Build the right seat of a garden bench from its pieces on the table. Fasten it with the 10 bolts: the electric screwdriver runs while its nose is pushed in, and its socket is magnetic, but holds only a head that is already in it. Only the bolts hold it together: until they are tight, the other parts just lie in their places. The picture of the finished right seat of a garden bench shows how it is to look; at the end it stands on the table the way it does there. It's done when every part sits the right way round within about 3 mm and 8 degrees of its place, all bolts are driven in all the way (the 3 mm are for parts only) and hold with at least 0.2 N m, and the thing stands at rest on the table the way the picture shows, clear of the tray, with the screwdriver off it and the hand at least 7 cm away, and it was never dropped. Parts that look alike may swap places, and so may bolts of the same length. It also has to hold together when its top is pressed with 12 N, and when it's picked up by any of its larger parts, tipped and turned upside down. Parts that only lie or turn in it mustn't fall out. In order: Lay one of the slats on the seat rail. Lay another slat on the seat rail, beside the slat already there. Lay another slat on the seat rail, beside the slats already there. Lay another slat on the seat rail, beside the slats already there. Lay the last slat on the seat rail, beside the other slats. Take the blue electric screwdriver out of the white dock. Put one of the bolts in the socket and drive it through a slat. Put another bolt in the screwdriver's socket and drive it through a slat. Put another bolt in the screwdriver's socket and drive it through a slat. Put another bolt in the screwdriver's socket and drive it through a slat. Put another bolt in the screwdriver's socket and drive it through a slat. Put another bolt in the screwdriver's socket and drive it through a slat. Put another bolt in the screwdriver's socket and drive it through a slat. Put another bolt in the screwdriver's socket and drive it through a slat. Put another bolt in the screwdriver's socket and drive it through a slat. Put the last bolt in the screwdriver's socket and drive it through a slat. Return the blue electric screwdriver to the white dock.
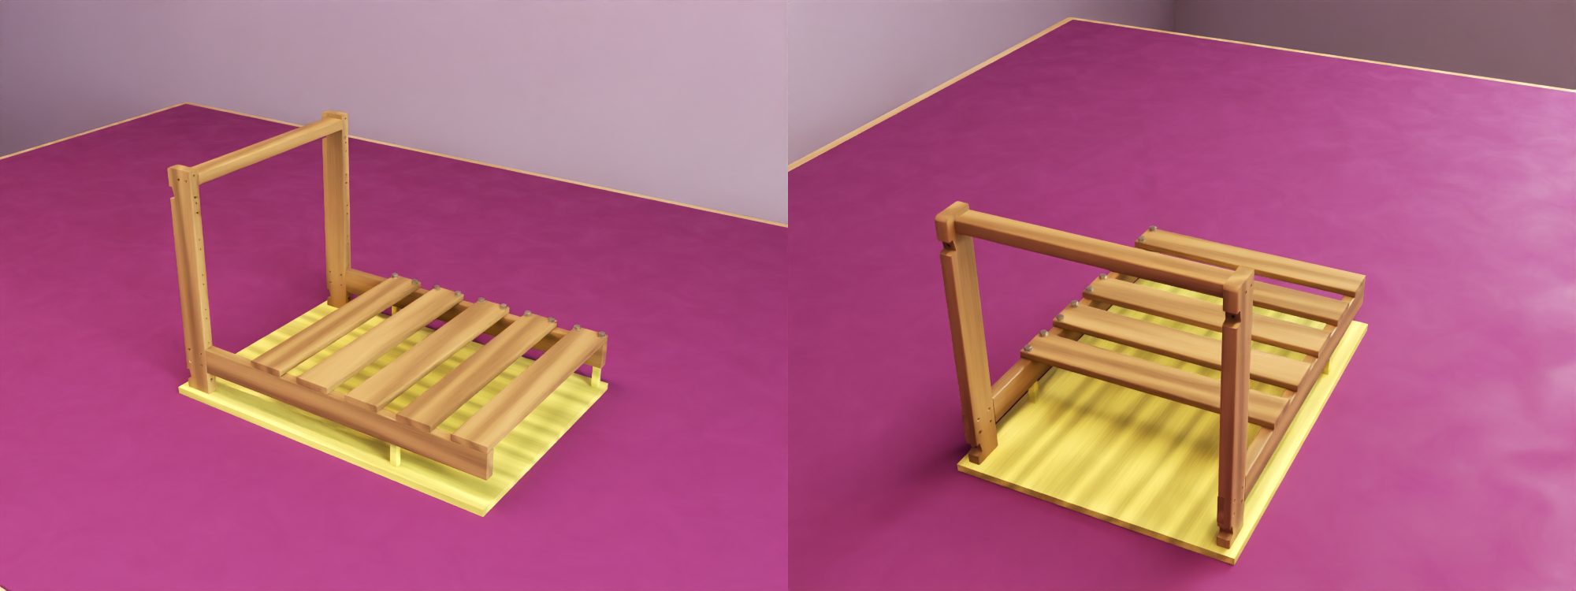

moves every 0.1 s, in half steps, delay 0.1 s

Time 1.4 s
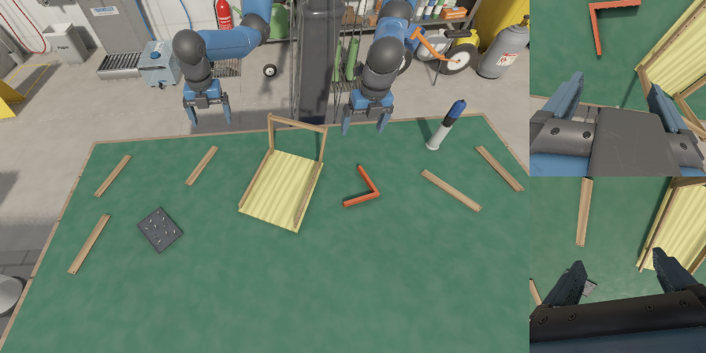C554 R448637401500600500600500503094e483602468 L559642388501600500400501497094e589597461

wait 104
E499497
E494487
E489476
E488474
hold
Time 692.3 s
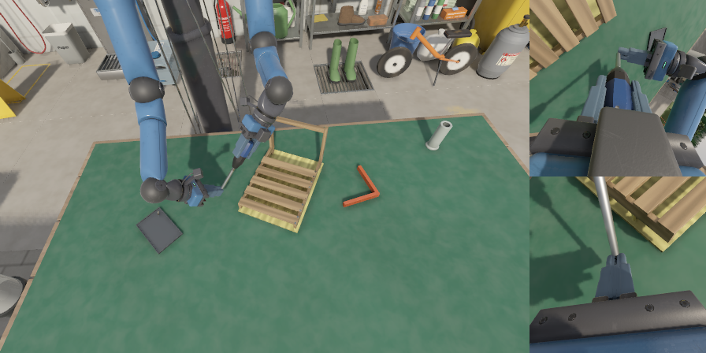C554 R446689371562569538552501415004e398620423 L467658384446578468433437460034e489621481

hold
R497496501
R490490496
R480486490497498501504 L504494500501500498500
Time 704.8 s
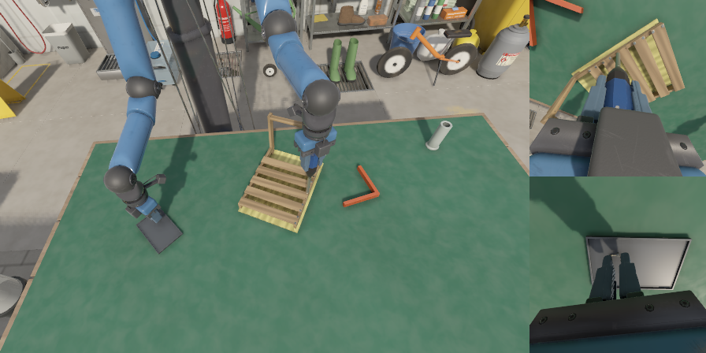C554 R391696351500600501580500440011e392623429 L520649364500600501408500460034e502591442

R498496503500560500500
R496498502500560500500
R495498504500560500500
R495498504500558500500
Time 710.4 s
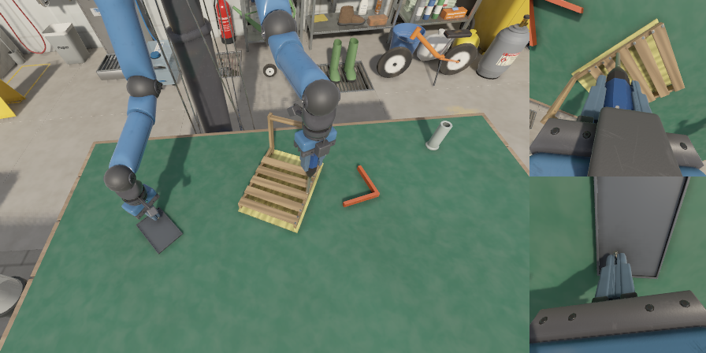C554 R388698354500600501449501414002e391624432 L520649364500600501408500460034e502591442

hold
hold
hold
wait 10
R499496502
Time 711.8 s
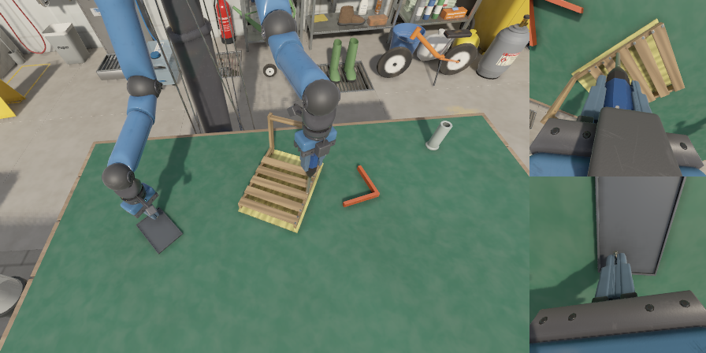C554 R388696353500600501449501414002e391624432 L520649364500600501408500460034e502591442

R499488502 L499500502
R502482501 L499504502
R516484500499500497500 L499506502
R533488499500496493500 L501506503
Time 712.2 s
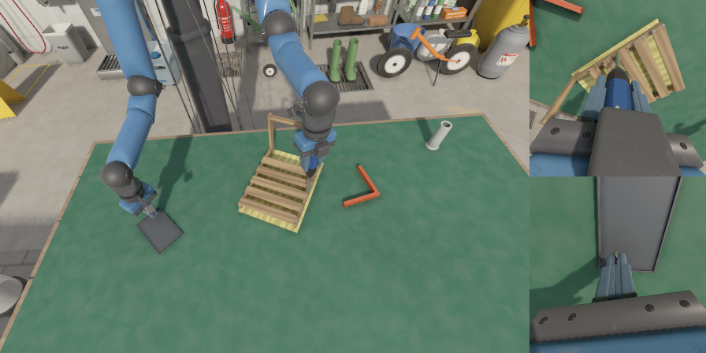C554 R389694353501600501449501414002e391624433 L520650364500600501408500460034e501591442

R557490499503492488500 L501508503
R577490498503488483500 L499512502
R593492498501484479500 L500512500
R602492499500482474500 L500512500
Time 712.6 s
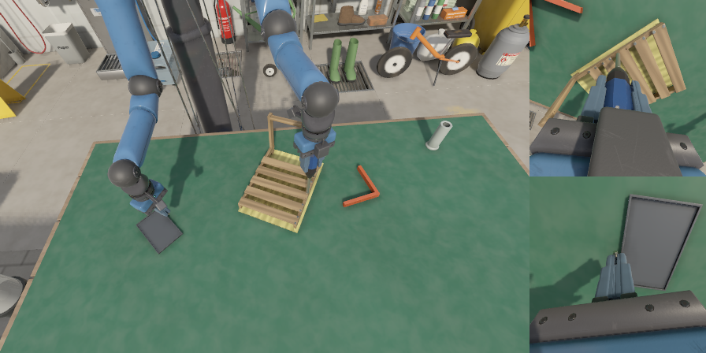C554 R403691353511599502456507411002e393624432 L520651365500600500408500460034e501591442

R604490498499480471500
R604486495498480468500
R605486496498478466500
R607488498496478465500
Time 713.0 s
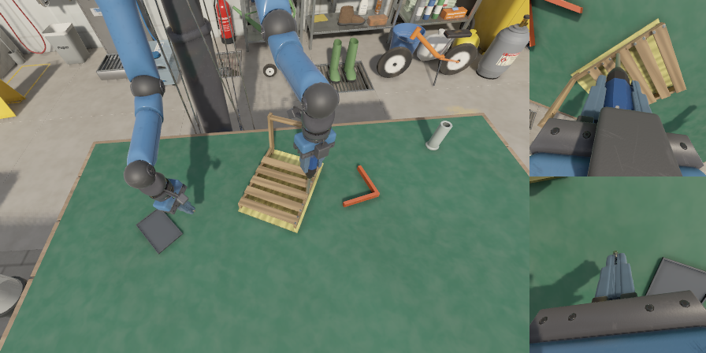C554 R426689353532595504472514405002e396623430 L520651365500600501408500460034e502591442

R607486497493480465500 L500510500
R605484496493480465500
R604484498490480466500 L502510501
R603484500490482466500
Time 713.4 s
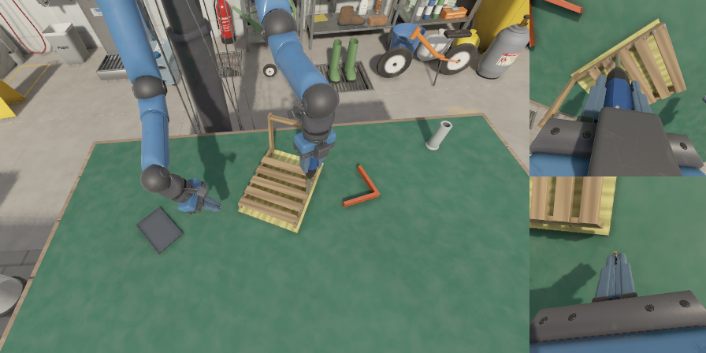C554 R449686353554584507491514401002e399621426 L520651364500600501408500460034e502590441

R605484501489484468500
R606484495490486470500 L500510500
R600486493491488473500
R589486493491490476500
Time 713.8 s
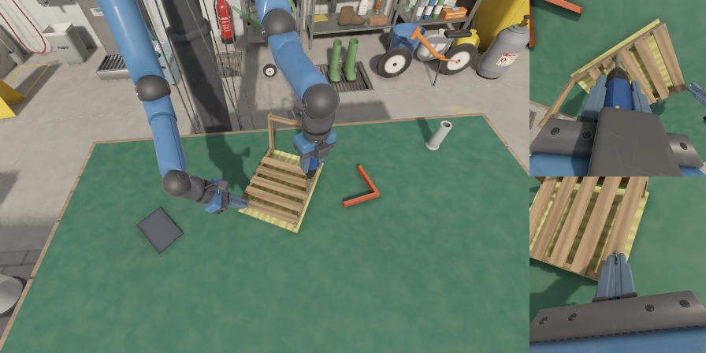C554 R472683353571570509506507400002e404619421 L520651364500600501408500460034e502590441

R569492495493492481500
R547500496494496487500 L502510501
R527510498497498493500
R511516497
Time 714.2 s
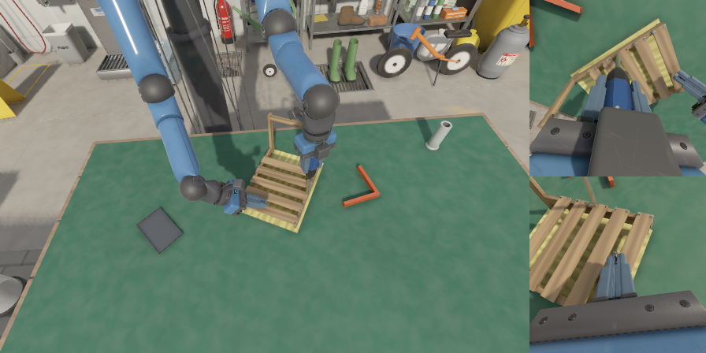C554 R485682352578562509511501401002e410615415 L520652364499600501408500460034e502590441

R505518496 L500510500
R502516497
hold
hold
